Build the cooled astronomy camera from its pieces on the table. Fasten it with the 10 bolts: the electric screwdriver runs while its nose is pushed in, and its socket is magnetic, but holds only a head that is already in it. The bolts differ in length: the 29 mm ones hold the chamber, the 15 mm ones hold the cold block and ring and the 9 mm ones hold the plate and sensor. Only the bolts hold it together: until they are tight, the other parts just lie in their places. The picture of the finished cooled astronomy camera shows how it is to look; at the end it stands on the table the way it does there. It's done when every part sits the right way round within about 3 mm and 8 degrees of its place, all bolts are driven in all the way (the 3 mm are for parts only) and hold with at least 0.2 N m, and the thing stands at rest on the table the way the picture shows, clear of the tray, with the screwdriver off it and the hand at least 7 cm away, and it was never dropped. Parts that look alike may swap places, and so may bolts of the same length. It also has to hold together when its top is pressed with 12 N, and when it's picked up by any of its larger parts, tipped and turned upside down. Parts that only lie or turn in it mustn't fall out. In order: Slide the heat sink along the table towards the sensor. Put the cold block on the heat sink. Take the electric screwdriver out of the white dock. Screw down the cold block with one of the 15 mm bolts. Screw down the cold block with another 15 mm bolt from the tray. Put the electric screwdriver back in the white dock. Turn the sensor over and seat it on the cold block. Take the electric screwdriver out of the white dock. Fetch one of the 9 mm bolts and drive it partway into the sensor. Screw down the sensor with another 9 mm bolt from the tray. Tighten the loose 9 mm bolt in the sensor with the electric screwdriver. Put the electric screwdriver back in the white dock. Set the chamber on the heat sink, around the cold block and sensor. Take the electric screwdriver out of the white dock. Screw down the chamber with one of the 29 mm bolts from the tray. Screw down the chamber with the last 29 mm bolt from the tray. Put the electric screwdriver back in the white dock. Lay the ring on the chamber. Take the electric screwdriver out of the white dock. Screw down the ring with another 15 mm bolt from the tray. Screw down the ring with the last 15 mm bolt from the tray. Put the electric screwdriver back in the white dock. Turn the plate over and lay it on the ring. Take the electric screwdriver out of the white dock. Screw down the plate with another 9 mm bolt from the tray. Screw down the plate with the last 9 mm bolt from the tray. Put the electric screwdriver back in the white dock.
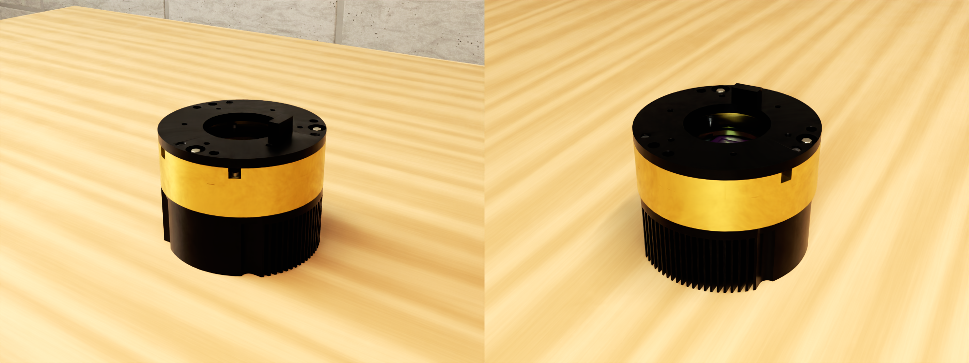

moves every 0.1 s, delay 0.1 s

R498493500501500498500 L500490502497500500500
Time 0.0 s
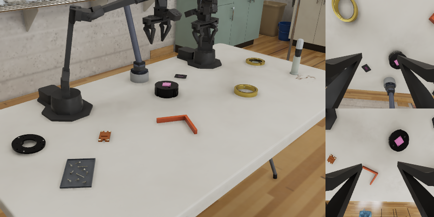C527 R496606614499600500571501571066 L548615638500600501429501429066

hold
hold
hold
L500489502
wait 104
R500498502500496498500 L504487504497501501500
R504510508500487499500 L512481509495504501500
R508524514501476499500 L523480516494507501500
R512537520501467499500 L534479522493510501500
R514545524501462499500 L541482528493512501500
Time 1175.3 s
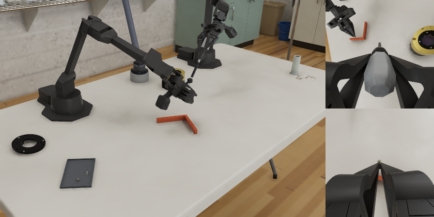C527 R534656574551576541557506418002 L548618632461581455470535589033

R521480568504490490500
R516471566504491490500
R512463562504493490500
R507465550
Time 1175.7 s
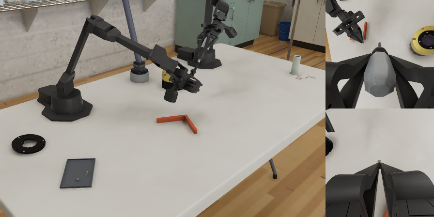C527 R540653595551570550566505425002 L548618632461581455470535589033

R503467539501497493500
R501467526
R501468518
hold
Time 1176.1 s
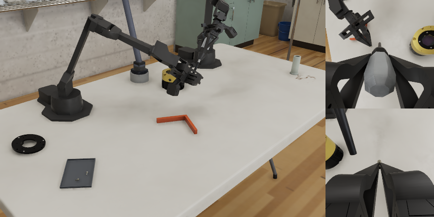C527 R541650608551567554570505428002 L548618632461581455470535589033

hold
hold
hold
hold
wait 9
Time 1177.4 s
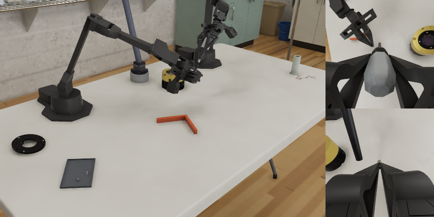C527 R540649610550567554570505429002 L548618632461581455470535589033

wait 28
R501475502
R498476505
R493477509
R487478514500501496500
R484478517
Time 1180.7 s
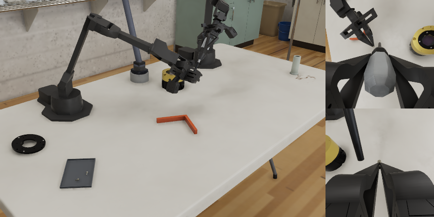C527 R540649611550567554570505429002 L548618632461581455470535589033

R485478515
R489478512
R494478507
hold
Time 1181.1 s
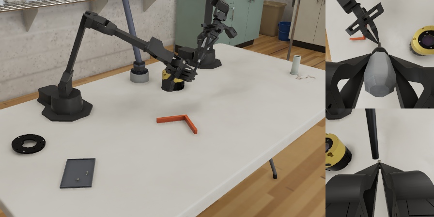C527 R535650615550568554569506428002 L548618632461581455470535589033

hold
hold
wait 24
R502481501
R502485501
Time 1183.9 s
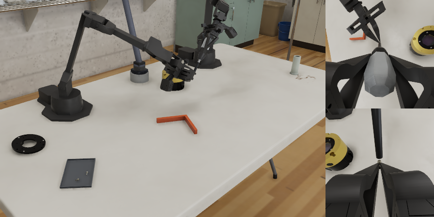C527 R534650616550568554569506428002 L548618631461581455470535589033

R502486501
R502487501
hold
hold
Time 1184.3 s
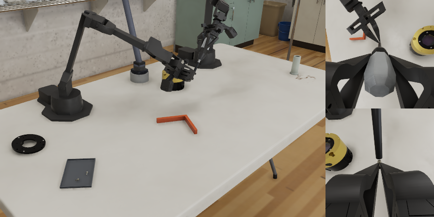C527 R534650616551567554569504428002 L548618631461581455470535589033

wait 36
R502485501
R503483502
R503481502
R504481502501500497500
hold
R503481502
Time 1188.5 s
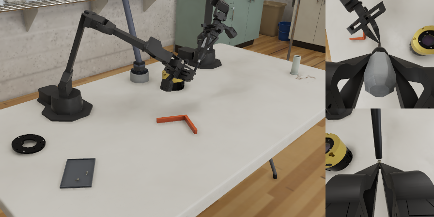C527 R534650616551567553569505428002 L548618631461581455470535589033

hold
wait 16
R503482502
R504480503
R504478504
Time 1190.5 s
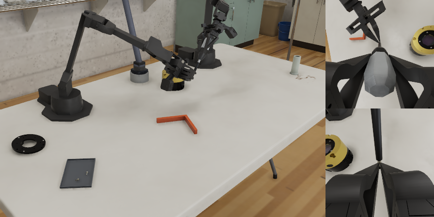C527 R534649616551567554569505428002 L548618631461581455470535589033

R504478504
L499487500498496503500
L499487500503486509500
L499487500508476515500
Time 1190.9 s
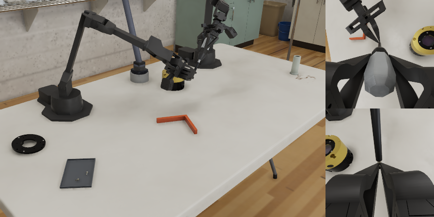C527 R535649616551568554569506428002 L548618631461581455468534589033

L499488499512468519500
L499488499514466520500
L499488499514465521500
L499488500514465520500
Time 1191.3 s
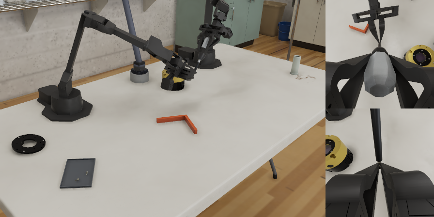C527 R535649616551568553569505428002 L548618631461580455435510575033

L499488500514465520500
L499489500514465520500
L500489500514465520500
L500489500512468518500
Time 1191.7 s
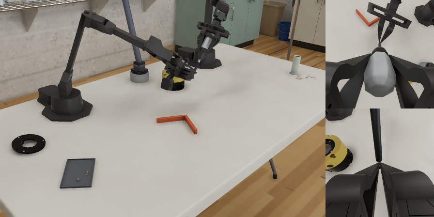C527 R535649616551568553569505428002 L548618631461580455412481543033

L500489500508478513500
hold
hold
hold
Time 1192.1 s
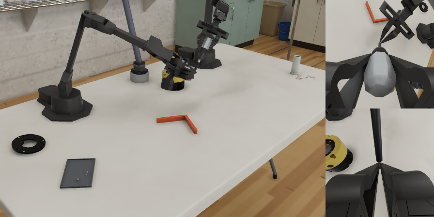C527 R535648616551568553569505428002 L548618631461580455408466519033

hold
hold
hold
hold
hold
L500489500
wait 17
R504479504
L500489500495503498500
L499489499490513492500
L499489499485524486500
L499489499481532482500
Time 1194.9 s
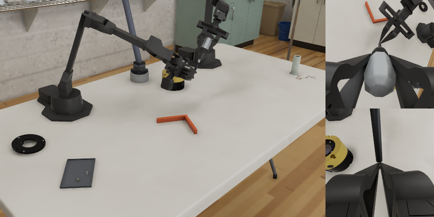C527 R535648616551568553569506428002 L548618631461580455408468523033

R504478504 L499489499480534480500
L499489499480535480500
L499489499480535480500
L499488499480535480500
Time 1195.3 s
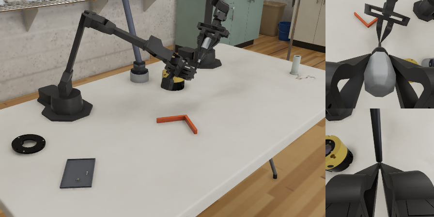C527 R535648616551568553569505428002 L548618631461580455419494559033

L499488499480535480500
L499488499480535480500
L499488500481531483500
L499488500486521488500
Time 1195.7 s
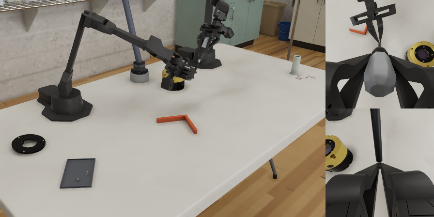C527 R535648616551568553569505428002 L548618631461580455450523584033

hold
hold
hold
hold
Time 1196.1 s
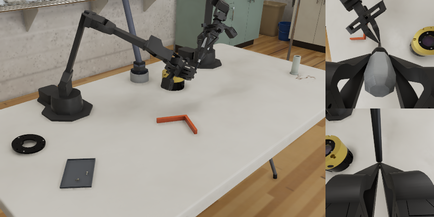C527 R535648616551568553569505428002 L548618631461580455469535589033

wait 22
L499488500498497502500
R504478504 L499488500500493505500
L499489500501491506500
hold
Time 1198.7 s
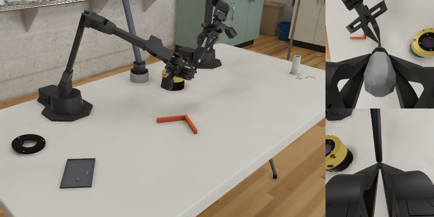C527 R535648616551568553569505428002 L548618631461580455465533588033

hold
hold
hold
hold
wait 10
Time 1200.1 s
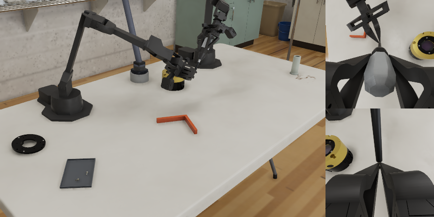C527 R535648616551568553569505428002 L548618631461580455461530587033

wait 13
L499489501501493505500
L499489500506482511500
L499489501511472516500
L498489501514467519500
L498489501514466520500
